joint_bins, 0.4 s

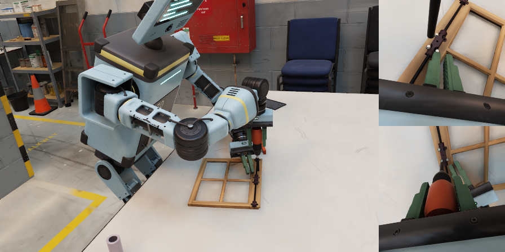R joints 99 17 -73 94 -105 103 151, 494 -39 163, 0 1 -100, -98 -21 0, 38. L joints 54 29 -62 110 -146 42 7, 458 -23 29, 42 -71 -57, -86 -51 0, 7. Torso joints 419. Base. Camera 775 -1096 755, -41 81 -42, 91 41 -11

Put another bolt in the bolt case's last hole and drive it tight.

146 143 119 143 149 123 134 0 146 160 126 148 175 134 108 20 128 128 128 128
